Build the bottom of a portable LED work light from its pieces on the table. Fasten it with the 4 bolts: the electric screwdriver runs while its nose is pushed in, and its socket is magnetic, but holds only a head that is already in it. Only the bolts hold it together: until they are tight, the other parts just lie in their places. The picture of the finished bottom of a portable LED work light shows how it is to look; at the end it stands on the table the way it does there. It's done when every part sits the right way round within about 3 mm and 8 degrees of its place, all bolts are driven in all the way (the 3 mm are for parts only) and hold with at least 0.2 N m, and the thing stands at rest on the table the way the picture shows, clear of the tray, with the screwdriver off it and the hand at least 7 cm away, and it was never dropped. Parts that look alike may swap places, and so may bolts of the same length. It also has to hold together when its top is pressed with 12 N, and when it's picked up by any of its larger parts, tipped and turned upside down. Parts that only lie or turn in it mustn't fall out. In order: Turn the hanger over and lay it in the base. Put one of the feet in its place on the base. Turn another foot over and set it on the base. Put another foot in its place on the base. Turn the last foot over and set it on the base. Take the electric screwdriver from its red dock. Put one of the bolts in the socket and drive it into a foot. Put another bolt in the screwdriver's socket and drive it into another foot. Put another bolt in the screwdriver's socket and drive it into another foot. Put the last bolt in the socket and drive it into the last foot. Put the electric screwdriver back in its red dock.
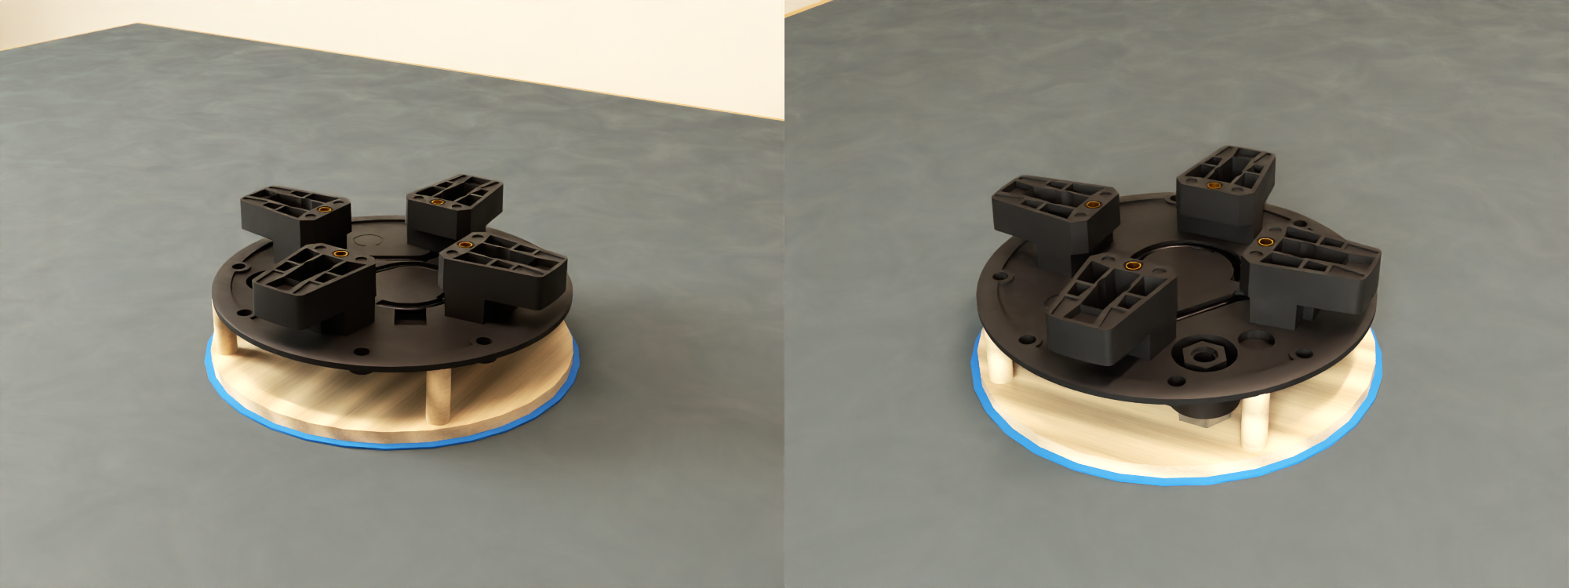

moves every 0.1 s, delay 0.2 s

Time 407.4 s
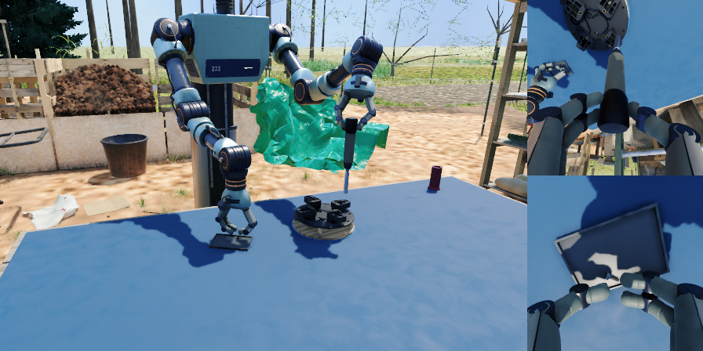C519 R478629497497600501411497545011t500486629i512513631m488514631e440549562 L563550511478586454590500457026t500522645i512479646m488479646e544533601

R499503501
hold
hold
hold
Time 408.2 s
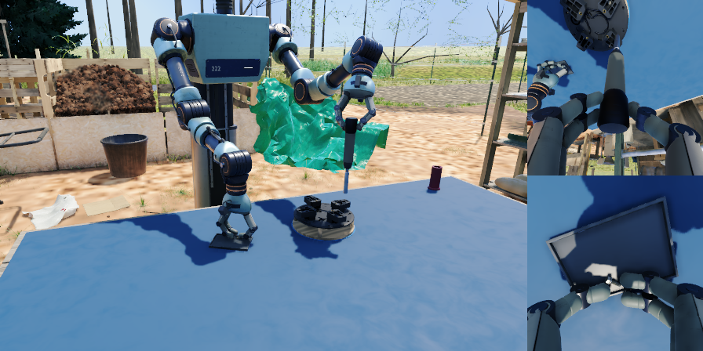C519 R479632497497600500411498545009t500487629i512512630m488513630e441548561 L563550511478586454590500457026t500522645i512479646m488479646e544533601

Ri500495500m500495500
Rt500503500m500495500
Rt500503501m500495500
Rt500503500i500498500m500494499
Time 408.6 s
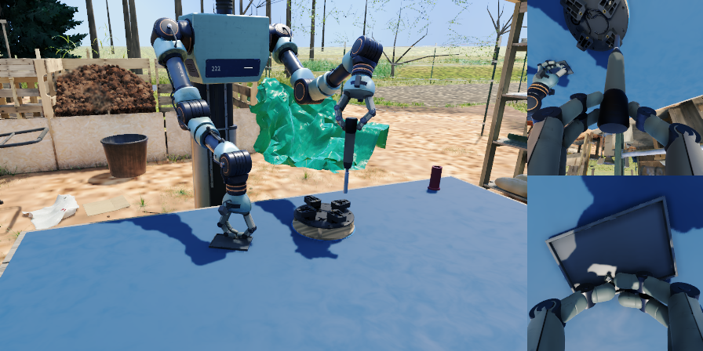C519 R479632497497600500411498546000t500492629i512506630m488511631e441548561 L563550511478586454590500457026t500522645i512479646m488479646e544533601

Rt500501500i500500501m500496499
Rt500501499i500499499m500497498
Rt500502498i500498498m500496497
R499497500m500496498
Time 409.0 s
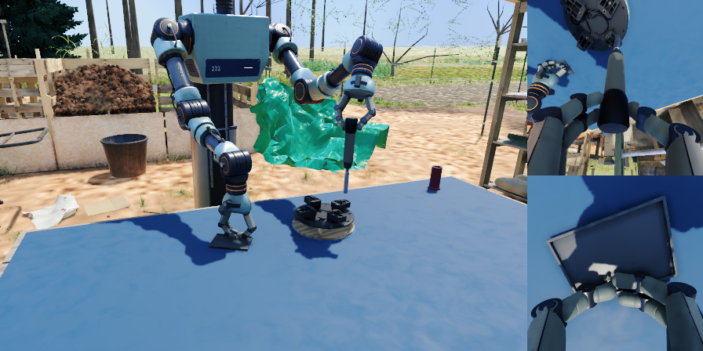C519 R479632497498600500411498546000t500493630i512505631m488510632e441548561 L563550511478586454590500457026t500522645i512479646m488479646e544533601

R499490501500500500500i500498499
R499485501
R499483501
R499488502
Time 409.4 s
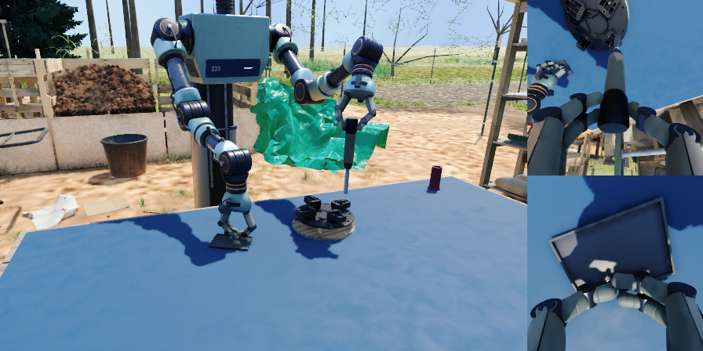C519 R479630497498600500411498546000t500493629i512505630m488508630e440549561 L563550510478586454590500457026t500522645i512479646m488479646e544533601

hold
hold
hold
hold
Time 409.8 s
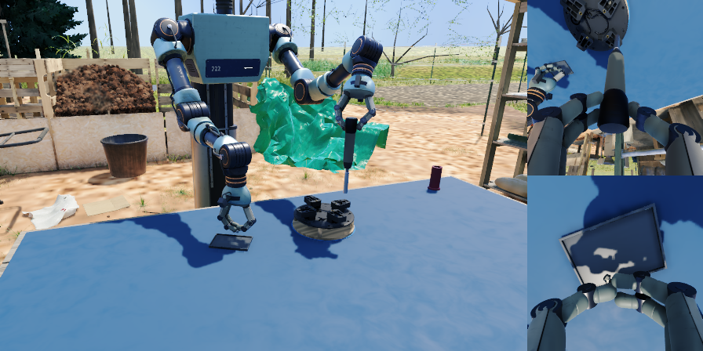C519 R479626497498600500411498546000t500493629i512505630m488507630e440550563 L563550511478586454590500457026t500522645i512479646m488479646e544533601

hold
hold
Ri500497499
hold
hold
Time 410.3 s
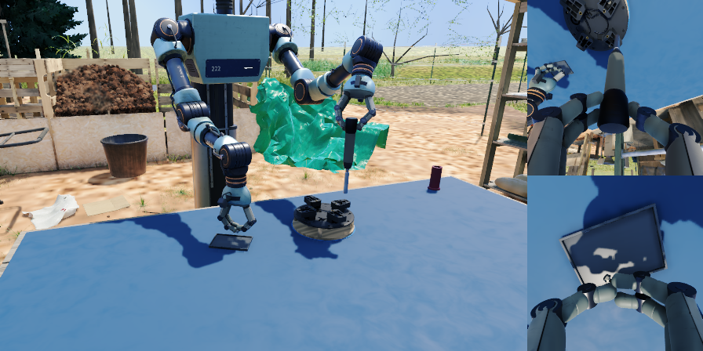C519 R479626497498600501411498546000t500493629i512505630m488507630e440550563 L563550511478586454590500457026t500522645i512479646m488479646e544533601

Rt500502499m500499500
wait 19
Ri500497498
hold
hold
hold
hold
hold
hold
hold
hold
hold
hold
hold
hold
hold
hold
R501497502500499498500 L498497501
R505493504501496496500 L496495500499502501500
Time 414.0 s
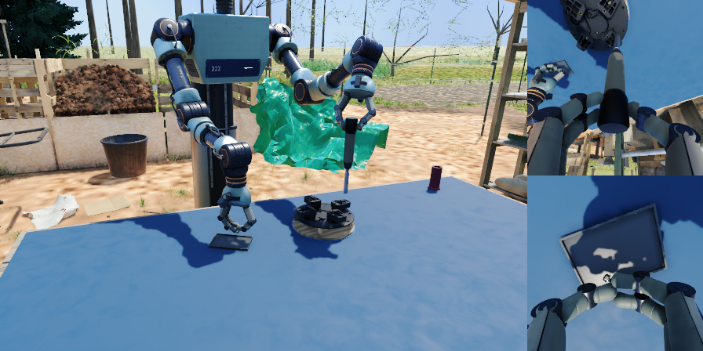C519 R479626497498600501411498546000t500493629i512504630m488506630e440550563 L563550511478586454590500457026t500522645i512479646m488479646e544533601

R513494506501490492500 L494492499498503501500
R523499509502483486500 L493490499497504502500
R530501511501479481500 L491489498497505502500
R534498510499477478500 L489488496496507503500
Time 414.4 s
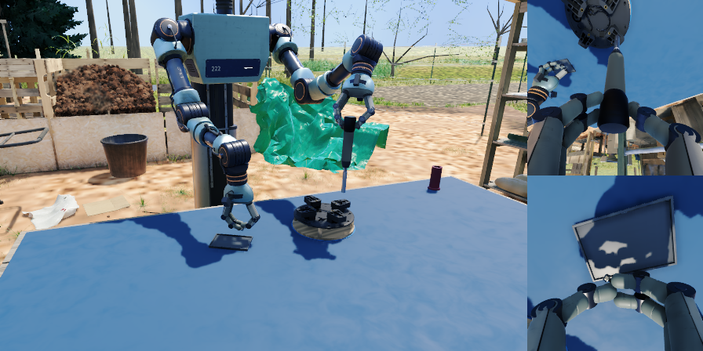C519 R483625498506600502407505536000t500493629i512504630m488506630e439551563 L561548510475585453589501454026t500522645i512479646m488479646e544532601

R534495510497478477500 L487487496496507503500
R533492510495478476500 L486486496496507503500
R533489509492479475500 L486485496495507504500
R533485506490482475500 L487485496495507504500
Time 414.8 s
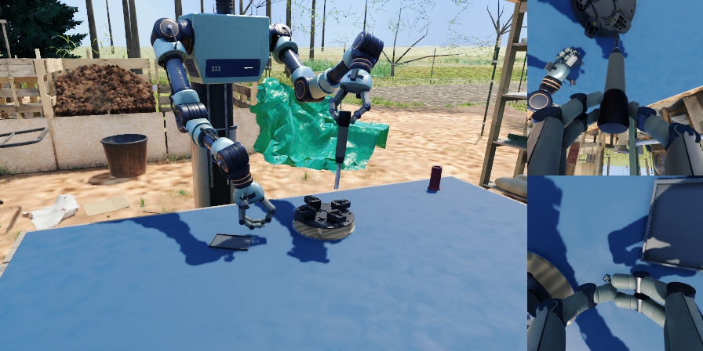C519 R499625502536593507407536504000t500493629i512504630m488506630e438551564 L556544508467581451584502446026t500522645i512479646m488479646e544530599

R532482503487484475500t500502500 L488484496495508503500m500518494
R529481500485486474500 L487484496496508503500
R525479497483488474500 L486484495496507503500
R520477494481492476500i500496497 L485485495495507503500
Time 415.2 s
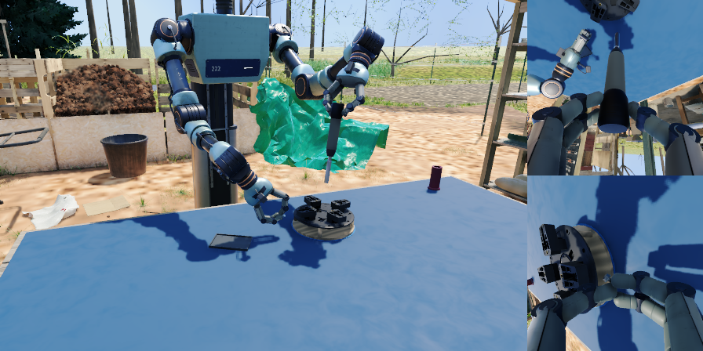C519 R515618503565575507429564472000t500493629i512504630m488506630e437552565 L550538505458576450577502436026t500522645i512479646m488479646e544528598

R517474491478495476500 L486485496495507504500
R514473487476499477500 L487486497496507504500m500518493
R509474483475502480500 L489488498496506503500
R503477481477505483500t500503498i500497498m500499499 L491490498497505502500
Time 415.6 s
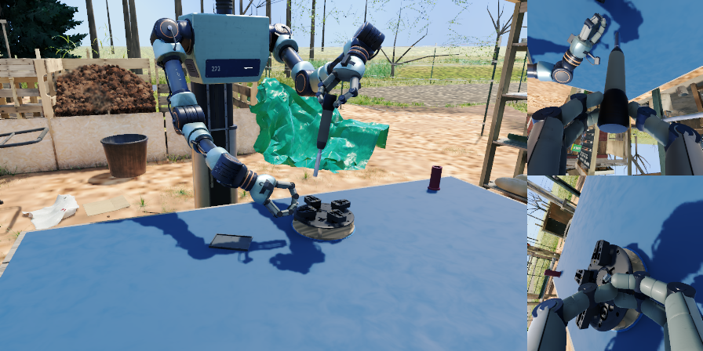C519 R526608498588548496458572445000t500494629i512505631m488506630e435554566 L544532502449570451570502429026t500522645i512479646m488479646e544525595

R498481481480507487500 L493493499498504502500
R496487484485507492500 L494494499498503501500
R497492491490505496500i500497499m500499500 L496495500498502501500i500518494
R498495497
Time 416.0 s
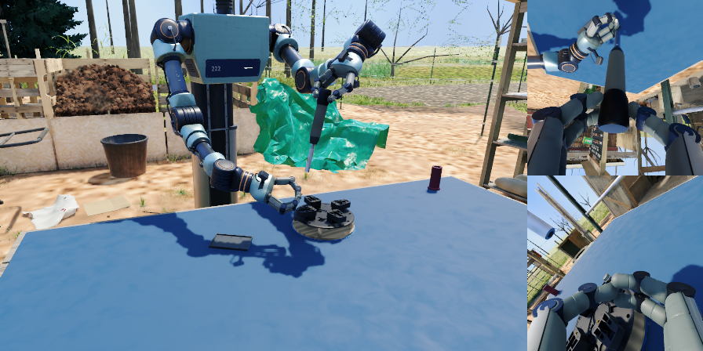C519 R527598488595524478468560427000t500494629i512505630m488505629e433554567 L540529501443567452565501424026t500522645i512479646m488479646e544522594

R499498501499501499500
hold
hold
Rt500502498
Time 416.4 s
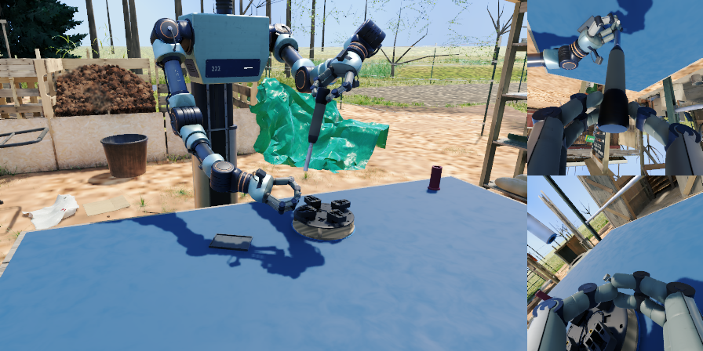C519 R527597486594520473467556424000t500494629i512504631m488505630e433555567 L540528500442566452564500423026t500522645i512479646m488479646e544521593

hold
hold
hold
hold
hold
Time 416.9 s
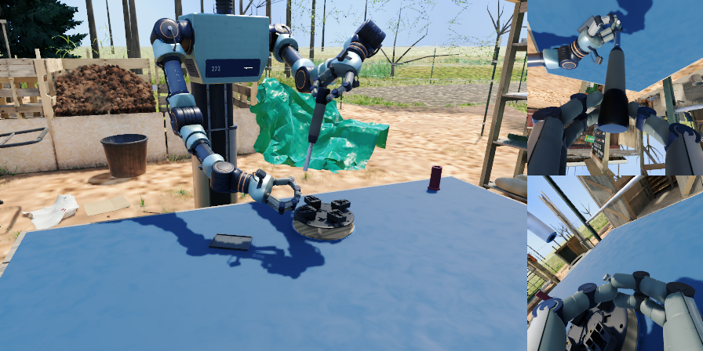C519 R527597486594520473467556424000t500494629i512504631m488505629e433555567 L540528500442566452564500423026t500522645i512479646m488479646e544521593

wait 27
L499500502500499500500
R500497502500499501500 L498507501500498500500
R500496503500498501500 L496514499501496501500
R499496503500497501500 L495518498501495501500
R498497502500498501500 L495519498501495501500
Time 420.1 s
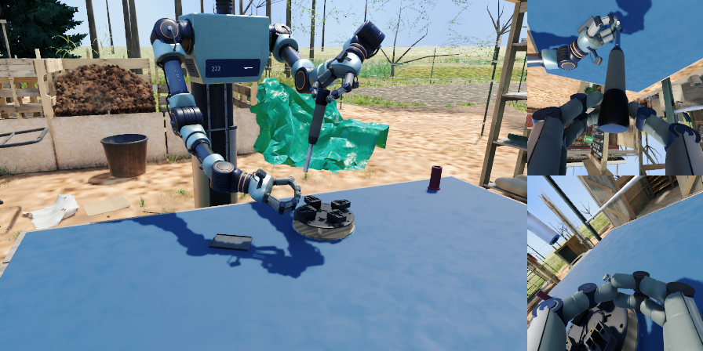C519 R527597486594520474467556424000t500494629i512504631m488505629e433555567 L539530500443566452565501424026t500522645i512479646m488479646e543523594

R499497501500498501500 L495518499501495501500
R500497502 L496513501500496501500
L498506502
hold
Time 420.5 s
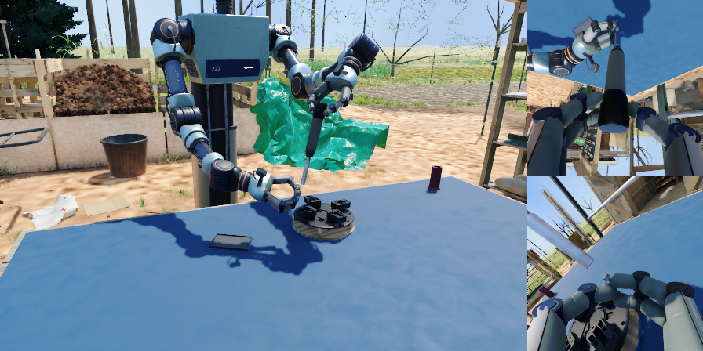C519 R527596487595522477469556423000t500494629i512504631m488505629e433554566 L538539499446567449570503429026t500522645i512479646m488479646e540528596

hold
R499498501
hold
hold
hold
